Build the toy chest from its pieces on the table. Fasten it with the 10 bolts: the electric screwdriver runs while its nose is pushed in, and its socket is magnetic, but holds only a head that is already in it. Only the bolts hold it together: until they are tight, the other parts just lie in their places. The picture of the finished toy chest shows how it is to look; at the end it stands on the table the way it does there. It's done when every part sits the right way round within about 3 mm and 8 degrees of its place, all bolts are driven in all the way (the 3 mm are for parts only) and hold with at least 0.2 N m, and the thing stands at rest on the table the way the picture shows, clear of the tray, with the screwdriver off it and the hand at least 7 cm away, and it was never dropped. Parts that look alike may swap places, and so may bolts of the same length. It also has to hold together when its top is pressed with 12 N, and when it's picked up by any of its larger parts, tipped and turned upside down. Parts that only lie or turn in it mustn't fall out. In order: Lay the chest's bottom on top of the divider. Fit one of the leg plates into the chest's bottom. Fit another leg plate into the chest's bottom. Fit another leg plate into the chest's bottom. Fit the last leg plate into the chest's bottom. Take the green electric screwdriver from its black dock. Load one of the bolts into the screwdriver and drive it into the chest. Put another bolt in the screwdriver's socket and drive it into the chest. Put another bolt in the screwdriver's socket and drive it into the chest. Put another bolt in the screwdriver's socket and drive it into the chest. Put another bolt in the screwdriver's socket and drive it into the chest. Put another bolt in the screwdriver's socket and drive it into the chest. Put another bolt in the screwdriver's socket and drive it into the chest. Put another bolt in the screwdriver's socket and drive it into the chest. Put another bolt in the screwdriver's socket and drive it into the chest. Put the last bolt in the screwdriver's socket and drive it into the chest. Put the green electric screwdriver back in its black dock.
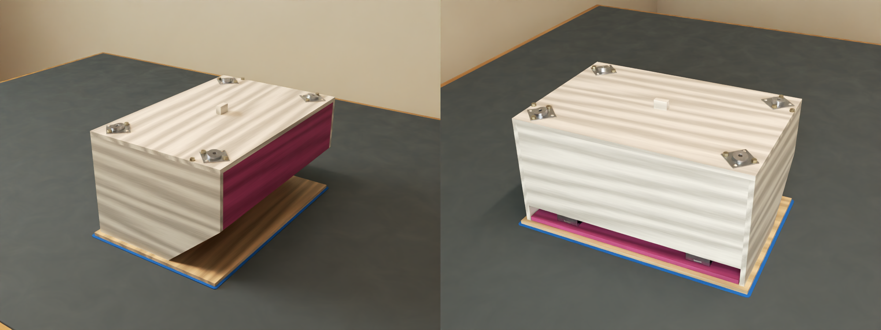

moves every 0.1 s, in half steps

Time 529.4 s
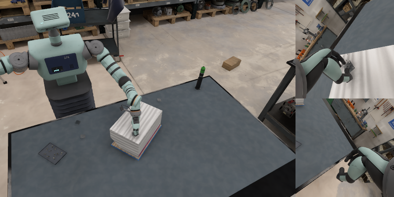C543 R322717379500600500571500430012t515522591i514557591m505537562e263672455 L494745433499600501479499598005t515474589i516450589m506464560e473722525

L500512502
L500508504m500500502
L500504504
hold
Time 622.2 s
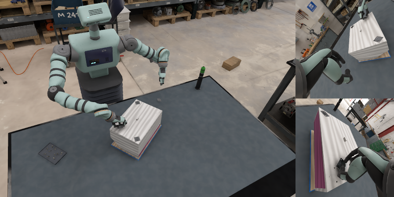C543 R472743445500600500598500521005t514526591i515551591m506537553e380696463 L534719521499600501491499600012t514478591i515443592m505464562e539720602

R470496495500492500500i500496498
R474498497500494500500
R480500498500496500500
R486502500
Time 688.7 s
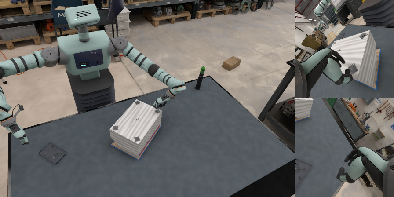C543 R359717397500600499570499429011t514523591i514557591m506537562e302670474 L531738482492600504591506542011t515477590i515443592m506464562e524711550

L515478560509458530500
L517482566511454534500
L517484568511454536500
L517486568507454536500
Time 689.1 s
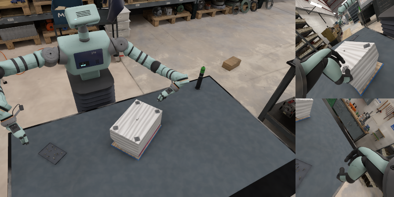C543 R359717397500600499570499429011t514523591i514557591m506537562e302670474 L534733495467594503568521570012t515478590i515443592m506464562e528715567

L517488568503452536500e494530586
L517490568501454536500
L516490570497454536500
L514490572493452534500
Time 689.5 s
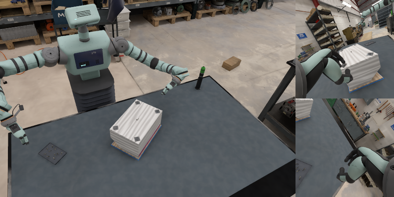C543 R360717397500600499570499429011t514523591i514557591m506537562e302670474 L537731509444582487531535589012t515478590i515443592m506464562e525721588

L512490574493452534500e454542587
L510488572493454534500
L510488570493454536500
L512490572497454536500
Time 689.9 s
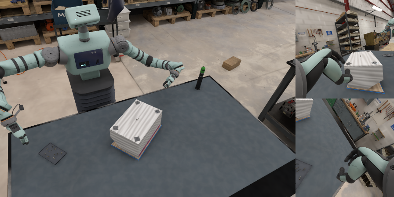C543 R360717397500600499570499429011t514523591i514557591m506537562e302670474 L540727524435565461487542590012t515478590i515443592m506464562e513729607

L512490574499454536500
L512490574499454538500
L512490576501454538500
L510488574501454538500
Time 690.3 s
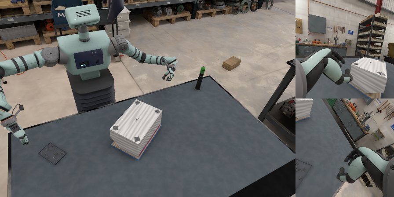C543 R360717397500600499570499429011t514523591i514557591m506537562e302670474 L543725537437549440451535580012t515478590i515443592m506464562e499732624

L510488572501454538500
L510488570501454538500e433492553
L510488570501456536500
L509488568501456536500
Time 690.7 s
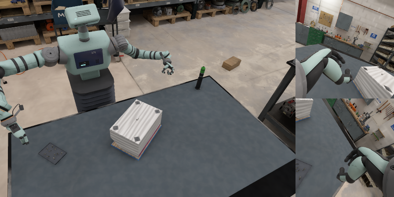C543 R360717397500600499570499429011t514523591i514557591m506537562e302670474 L547722554453532418416512553012t515478590i515443592m506464562e485729637

L507488560501460532500
L505488548501468526500
L503490536500476520500
L503494526500484514500
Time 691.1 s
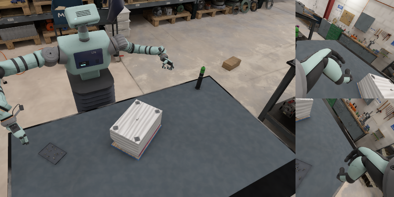C543 R359717397500600499570499429011t514523591i514557591m506537562e302671474 L549719565469524408405493530012t515478590i515443592m506464562e475723646

L502496516500490508500
hold
hold
hold
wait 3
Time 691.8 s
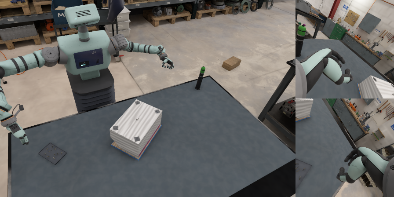C543 R360717397500600499570499429011t514523591i514557591m506537562e302671474 L550719567473524407404489526012t515478590i515443592m506464562e474721647

B500504500
B500512500
B501523500
B501533500
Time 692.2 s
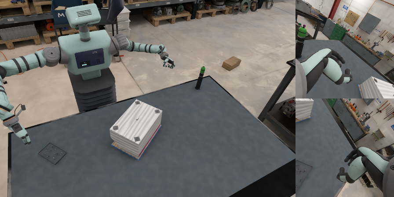C543 R363718398501600500570499429011t514523591i514557591m506537562e307670476 L553718568473524407404490526012t515478590i515443592m506464562e479721649

B501543499
B501551499
B501557500
B501561500
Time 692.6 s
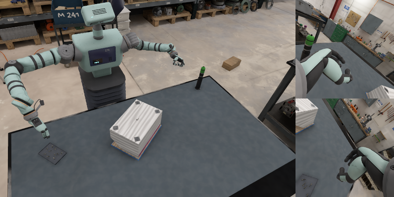C543 R384717408500600499570499429011t514523591i514557591m506537562e327670485 L575719577472524407404489526012t515478590i515443592m506464562e499721658

B501564499
B501566499
B502566500
B502564500
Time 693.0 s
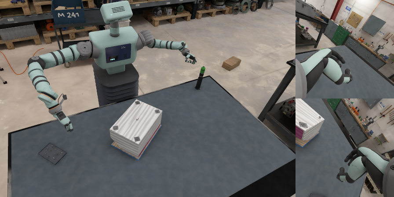C543 R410717420500600499570499429011t514523591i514557591m506537562e353671497 L601719589472524407404489526012t515478590i515443592m506464562e525721669

B501560499
B501554499
B501547500
B501539500
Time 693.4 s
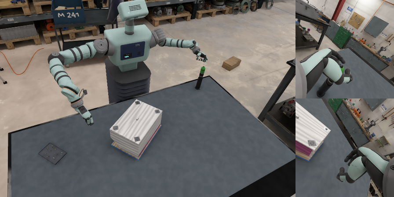C543 R431717429500600499570500429011t514523591i514557591m506537562e375671507 L622720598472523407404489526012t515478590i515443592m506464562e547721679

B500530500
B500519500
B500508500
hold
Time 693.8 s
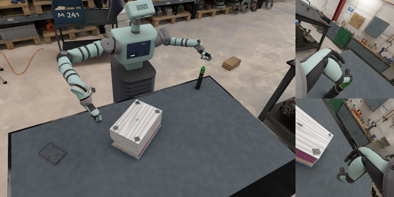C543 R441717434500600499570500429011t514523591i514557591m506537562e383671510 L632720602472523407404489526012t515478590i515443592m506464562e555721683

hold
hold
hold
hold
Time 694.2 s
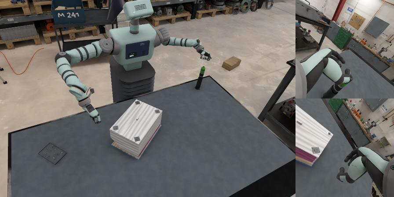C543 R440718433500600499570499429011t514523591i514557591m506537562e383671510 L631719602472524407404489526012t515478590i515443592m506464562e556721683

hold
hold
hold
hold
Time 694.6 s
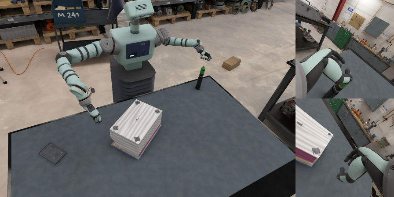C543 R440717433500600499570499429011t514523591i514557591m506537562e383671510 L631719602472524407404489526012t515478590i515443592m506464562e556721683

hold
hold
Lt500503504i499497505m499500504
Lt500511511i499487512m499497518
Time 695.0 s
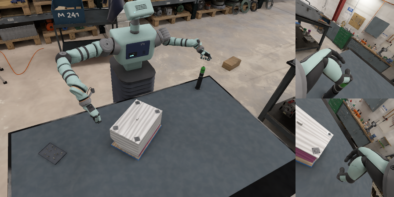C543 R440717433500600499570499429011t514523591i514557591m506537562e383671510 L631719602472524407404489526012t515478591i514442593m505464563e555721683

Lt499522514i501475513m498480536
Lt501526510i502475508m498454538
Lt500522503i504481501m499455525
Lt499512499m500468508
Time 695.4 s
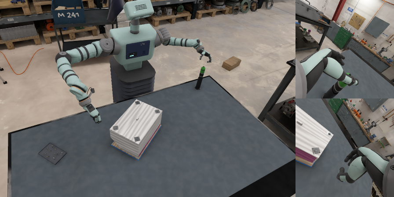C543 R440717433500600499570499429011t514523591i514557591m506537562e383671510 L631719602472524407404489526062t515501605i515416605m503437603e555721683

Lt498506498m500483500
Li501499500
hold
hold
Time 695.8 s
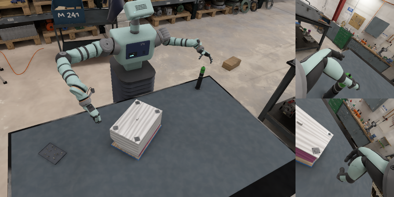C543 R440717433500600499570499429011t514523591i514557591m506537562e383671510 L631719602472524407404489526081t513510603i518411604m503411605e555721683

Lt500499501i500501501m500501500
L500504502t500500501i500501500m501500500
L500512502t500498501i500503501m500502500
L500528504m500502500
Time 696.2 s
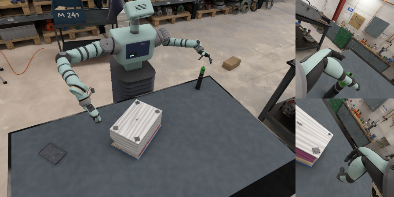C543 R440717433500600499570499429011t514523591i514557591m506537562e383671510 L631722602472524407404489526081t513509604i517415606m503412605e555722682

L502544506m500501500
L502560506t500498501i501500500
L504574506t500491502i500503501m500503500
L502572504t500483503i500509502m500506501
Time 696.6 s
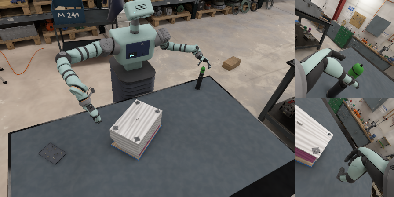C543 R440717433500600499570499429011t514523591i514557591m506537562e383671510 L632736603472523407404489526076t513504605i518417606m503414605e552729677

L500560504t500475502i499514502m500509500
L498544504t500479501i499513501m500508500
L500526502t501480499i500512500m500508500
L500512502t501489498i500508499
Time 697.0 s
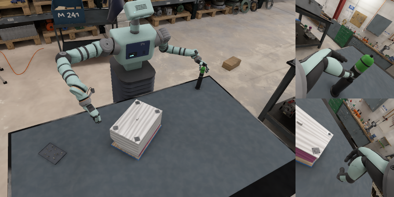C543 R440717433500600499570499429011t514523591i514557591m506537562e383671510 L632745603472523407404489526037t513479607i517433608m503424606e551734673

Lt500519498i501491498m500499500
Lt499515498i501495498m500504499
Lt499519498i500490498m500499499
L500498502t500514499i500490499m500494500
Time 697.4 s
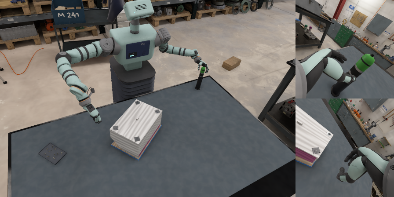C543 R440717433500600499570499429011t514523591i514557591m506537562e383671510 L632746603472524407404489526055t513494605i518427606m503426605e551734673

Lm500492500
hold
hold
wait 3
L498498498
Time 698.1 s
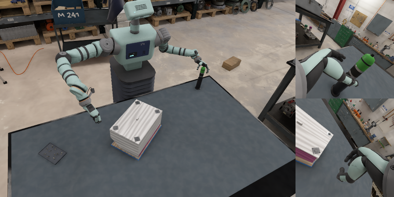C543 R440717433500600499570499429011t514523591i514557591m506537562e383671510 L632746603472524407404489526072t513503605i518419605m503419605e551734673

L496502492
L494506484
L491508474
L487508464i500501500m500501500
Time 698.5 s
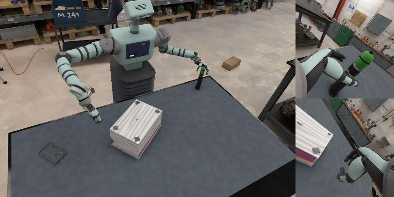C543 R440717433500600499570499429011t514523591i514557591m506537562e383671510 L630747599472524407404489526072t513503605i518419605m503418605e550736671

L485504456t500495501i500504501m500503500
L487500454498500500500t500488501i500508501m500505500
L487498456t500480501i500513501m500507500
L489498462t500482500i500511500m500506500e500512484
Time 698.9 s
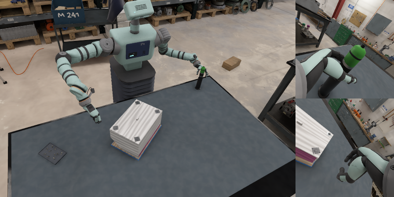C543 R440717433500600499570499429011t514523591i514557591m506537562e383671510 L627748589472523407404489526056t513493606i518426606m503423605e550738668

L491498470t501480498i500513499m500508500
L494498478t500493498i500506499m500505500
L496498486t499516499i500490499m500496500
hold
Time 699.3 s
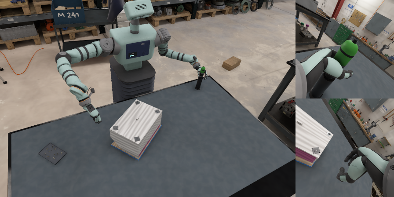C543 R440717433500600499570500429011t514523591i514557591m506537562e383670510 L626748583472523407404489526036t513481605i518435606m504429605e550740666

L498498500
hold
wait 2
Lt501500500i500503500m500502500
L500496502t500494500i500508500m500508500
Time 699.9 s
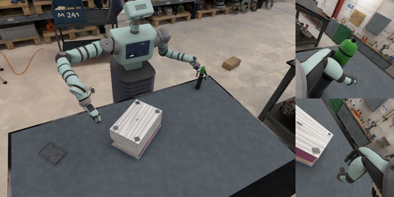C543 R440717433500600499570499429011t514523591i514557591m506537562e383670510 L626748583472523407404489526061t512498605i518424605m503423605e550740666

Lt500497500i500505500m500505500
Lt500497500i500505500m500505500
L498498500t500497500i500505500m500505500
Li500505500
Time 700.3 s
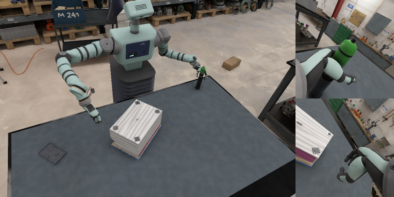C543 R440717433500600499570499429011t514523591i514557591m506537562e383670510 L626748583472523407404489526050t513494605i518431605m503430605e550740666

Lt500497500i500505500m500505500
Lt500497500i500505500m500505500
Lt500497500i500505500m500505500
Lt500496500i500505500m500505500
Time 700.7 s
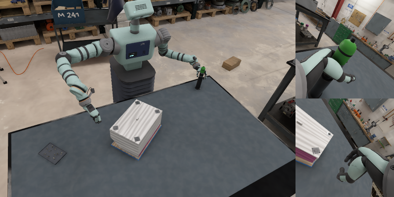C543 R440717433500600499570499429011t514523591i514557591m506537562e383670510 L626748583472523407404489526040t513490605i518438605m504437605e550740666

Lt500496500i500505500m500505500
Lt500496500i500505500m500505500
Lt500495500i500505500m500505500
Lt500494500i500505500m500505500
